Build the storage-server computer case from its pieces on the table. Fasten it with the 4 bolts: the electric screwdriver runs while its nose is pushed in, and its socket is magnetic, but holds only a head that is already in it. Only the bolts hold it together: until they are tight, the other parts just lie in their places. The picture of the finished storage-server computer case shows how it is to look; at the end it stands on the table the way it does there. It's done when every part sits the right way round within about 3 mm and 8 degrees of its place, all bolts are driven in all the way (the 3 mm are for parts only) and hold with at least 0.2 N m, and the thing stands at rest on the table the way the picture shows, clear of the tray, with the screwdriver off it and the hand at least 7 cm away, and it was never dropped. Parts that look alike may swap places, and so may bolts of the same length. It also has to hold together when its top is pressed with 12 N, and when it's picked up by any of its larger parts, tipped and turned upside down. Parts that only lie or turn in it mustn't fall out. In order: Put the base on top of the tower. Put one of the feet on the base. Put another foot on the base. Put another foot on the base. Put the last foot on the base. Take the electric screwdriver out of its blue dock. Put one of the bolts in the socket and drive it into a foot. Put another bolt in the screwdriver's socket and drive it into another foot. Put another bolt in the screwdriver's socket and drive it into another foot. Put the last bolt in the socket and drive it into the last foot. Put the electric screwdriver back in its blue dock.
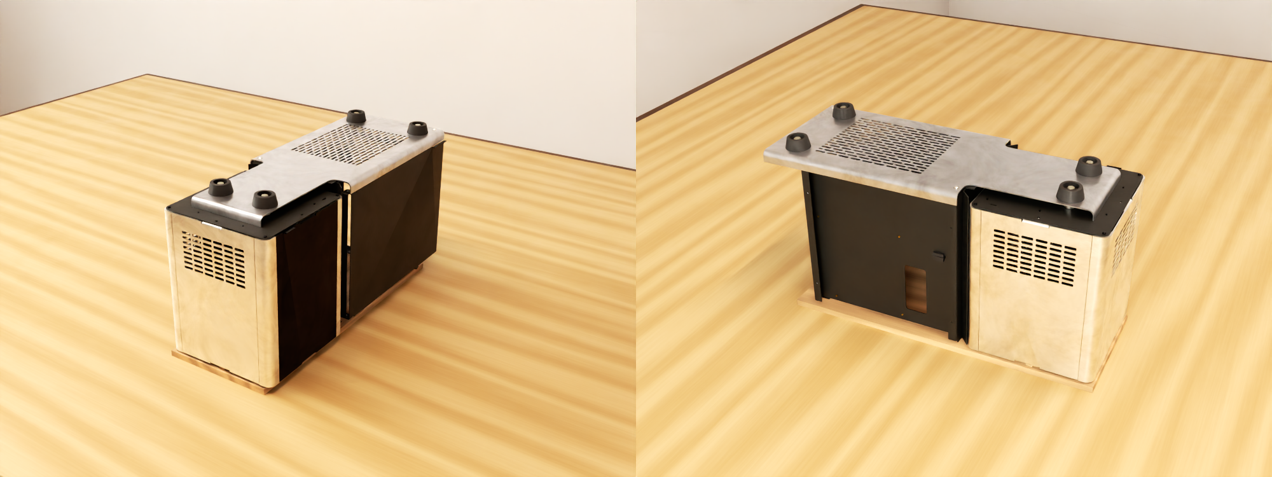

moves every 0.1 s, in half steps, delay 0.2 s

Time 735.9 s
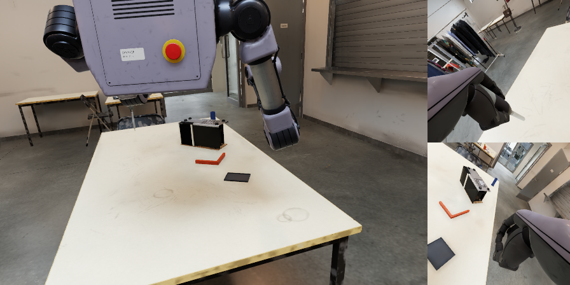C520 R551574543500600501501499600000t516541608i521551608m505544569r489541561l473538555e549569451 L393559586496600498598503479025t514482624i521443626m505442625r488457556l472460550e425537504

B542456478
R503498501 B546452476
B548451476
B549449475
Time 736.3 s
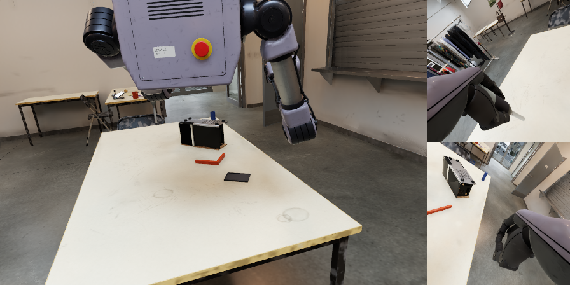C520 R574574554500600501506499600000t516541608i521551608m505544569r489541561l473538555e567569462 L419559605496600499596504474025t514482624i521443626m505442625r488457556l472460550e446537522

B549449475
B547451476
B546453477
B543455478
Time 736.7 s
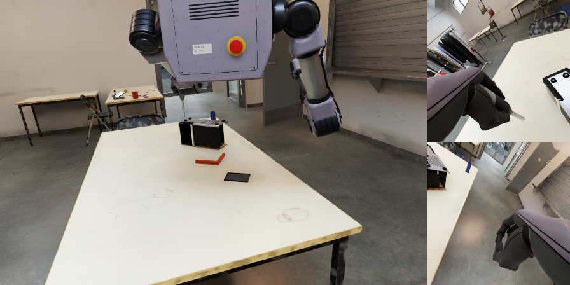C520 R606573566500600501514499599000t516541608i521551608m505544569r489541561l473538555e592569474 L455559629496600499594503467025t514482624i521443626m505442625r488457556l472460550e475537544

B539460480
B535464482
B529470485
B522476488
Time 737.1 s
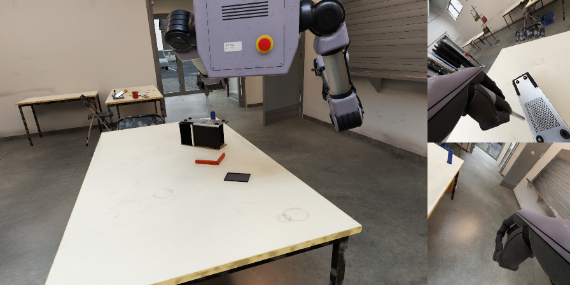C520 R635574575500600501520499598000t516541608i521551608m505544569r489541561l473538555e615569484 L488559648496600499592504461025t514482624i521443626m505442625r488457556l472460550e503537561

B516483491
B510491495
hold
hold
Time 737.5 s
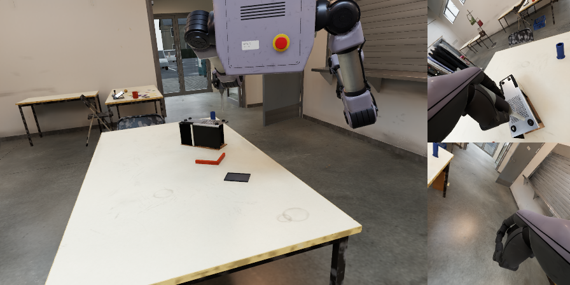C520 R651573579501600501524499597000t516541608i521551608m505544569r489541561l473538555e628569489 L507559657496600499590503457025t514482624i521443626m505442625r488457556l472460550e519537570

hold
hold
hold
hold
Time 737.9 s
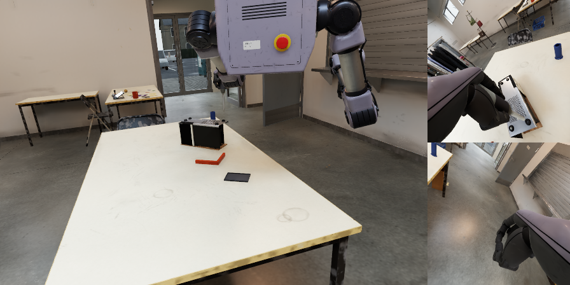C520 R652574579500600501524499597000t516541608i521551608m505544569r489541561l473538555e628569489 L508559657496600499590504457025t514482624i521443626m505442625r488457556l472460550e519537571

hold
hold
hold
hold
hold
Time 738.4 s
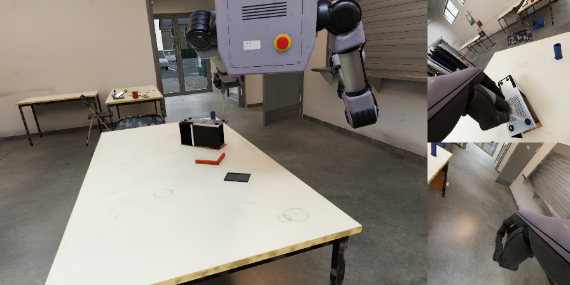C520 R652574579500600501524499597000t516541608i521551608m505544569r489541561l473538555e628569489 L508559658496600499590503457025t514482624i521443626m505442625r488457556l472460550e520537571

hold
Lt505455482
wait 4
L497502499
L490516494
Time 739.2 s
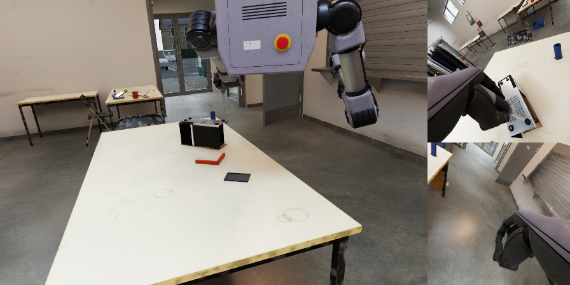C520 R652574579500600501524499597000t516541608i521551608m505544569r489541561l473538555e628569489 L508559658496600499590503457025t514482624i521443626m505442625r488457556l472460550e520537571

L485530490500498500500
L486540492
L492538498500498500500
L498522501
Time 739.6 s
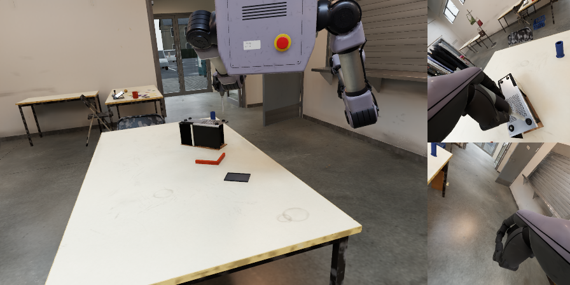C520 R652574579500600501524499597000t516541608i521551608m505544569r489541561l473538555e628569489 L506562656496600499590503457025t514482624i521443626m505442625r488457556l472460550e518540569

hold
L501496502
hold
hold
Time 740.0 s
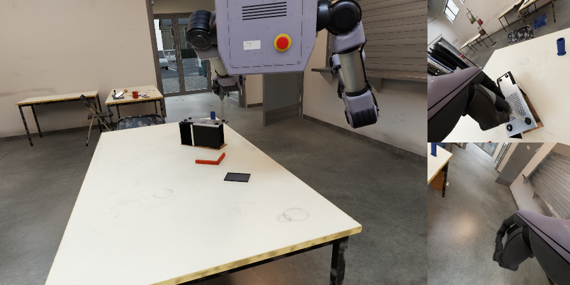C520 R652574579501600501524499597000t516541608i521551608m505544569r489541561l473538555e628569489 L505568656496600499591504458025t514482624i521443626m505442625r488457556l472460550e518542568

hold
hold
hold
hold
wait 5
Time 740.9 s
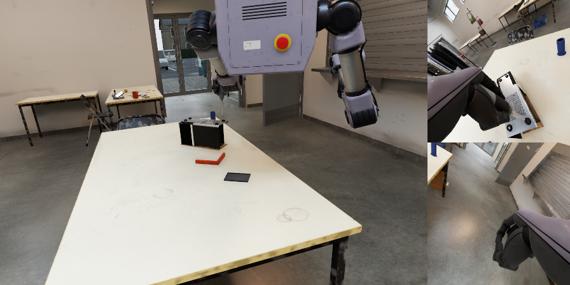C520 R652574579500600501524499597000t516541608i521551608m505544569r489541561l473538555e628569489 L505568656496600499591504458025t514482624i521443626m505442625r488457556l472460550e518542568

hold
hold
hold
hold
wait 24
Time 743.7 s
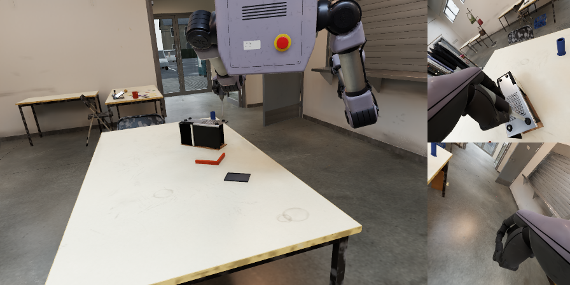C520 R652574579500600501524499597000t516541608i521551608m505544569r489541561l473538555e628569489 L505568656496600499591504458025t514482624i521443626m505442625r488457556l472460550e518542568

hold
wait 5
L501500502
L504504502
L505508501
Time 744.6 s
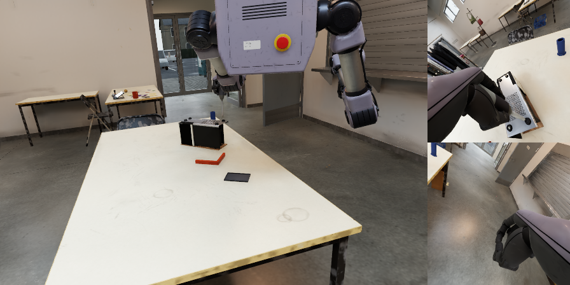C520 R652574579500600501524499597000t516541608i521551608m505544569r489541561l473538555e628569489 L505568656496600499591504458025t514482624i521443626m505442625r488457556l472460550e518542568

L505508501
L503510501
L501508502
L500506500
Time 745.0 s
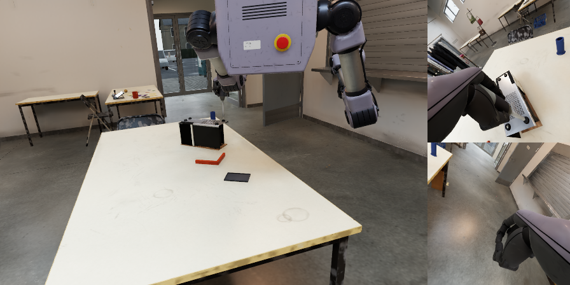C520 R652574579501600501524499597000t516541608i521551608m505544569r489541561l473538555e628569489 L506570656496600499591504458025t514482624i521443626m505442625r488457556l472460550e518542568

L498502501
hold
hold
L500498500
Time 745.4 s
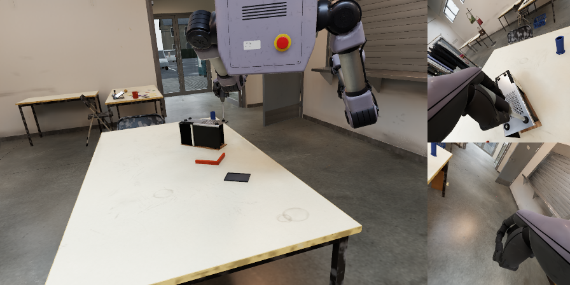C520 R652574579500600501524499597000t516541608i521551608m505544569r489541561l473538555e628569489 L506571656496600499591504458025t514482624i521443626m505442625r488457556l472460550e518542568

hold
hold
hold
hold
Lt506455482
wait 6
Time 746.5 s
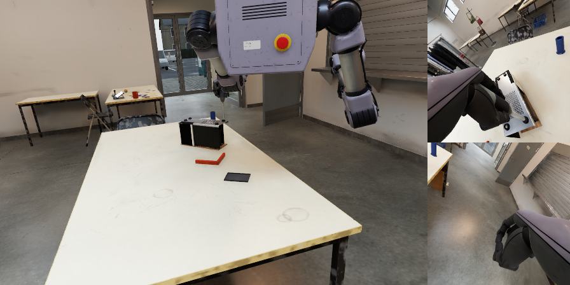C520 R652574579500600501524499597000t516541608i521551608m505544569r489541561l473538555e628569489 L506571656496600499591504458025t515482624i521443626m505442625r488457556l472460550e518542568

hold
hold
hold
hold
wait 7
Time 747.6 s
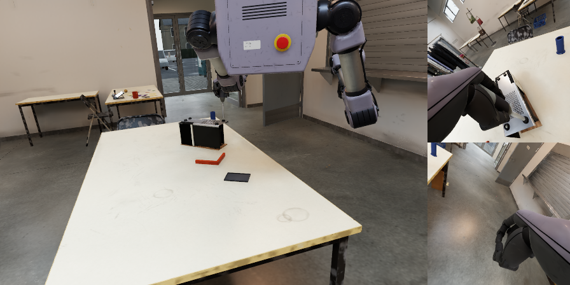C520 R652574579500600501524499597000t516541608i521551608m505544569r489541561l473538555e628569489 L506571656496600499591504458025t515482624i521443626m505442625r488457556l472460550e518542568

hold
hold
hold
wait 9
L500500500
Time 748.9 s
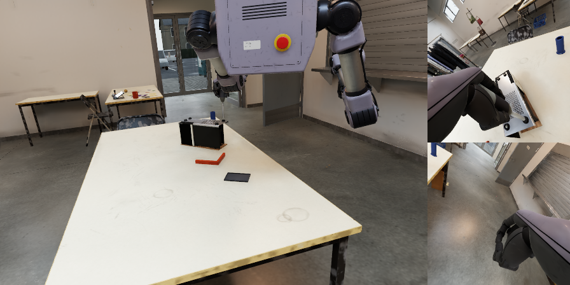C520 R652574579500600501524499597000t516541608i521551608m505544569r489541561l473538555e628569489 L506571656496600499591504458025t515482624i521443626m505442625r488457556l472460550e518542568

L502502499
L502504499
hold
L501502502
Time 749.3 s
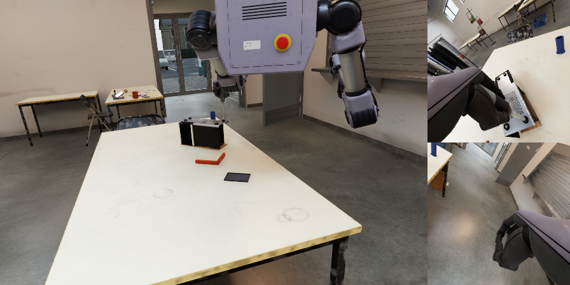C520 R652574579500600501524499597000t516541608i521551608m505544569r489541561l473538555e628569489 L506572656496600499591504458025t515482624i521443626m505442625r488457556l472460550e518542567

L501504502
L498504501
L498504501
L500498500
